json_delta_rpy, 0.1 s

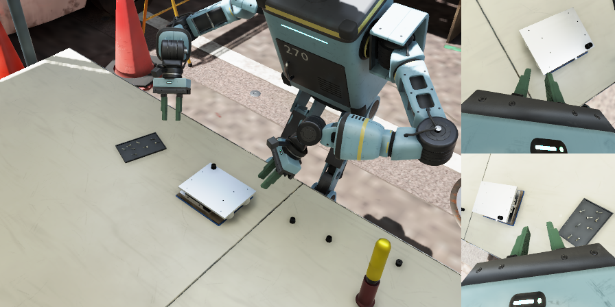R 507 -240 146, 48 39 -79, 48 -87 -14, 35. L 501 137 110, 44 -37 -82, -64 -77 0, 30. Base. Camera 1340 746 1136, -56 -49 -67, -66 75 0

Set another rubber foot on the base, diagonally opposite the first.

{"right": {"position": {"x": 0.0, "y": -4.5, "z": -0.2}, "rotation": {"roll": -1.9, "pitch": -0.3, "yaw": 1.6}}, "left": {"position": {"x": -2.1, "y": 21.7, "z": -7.1}}}
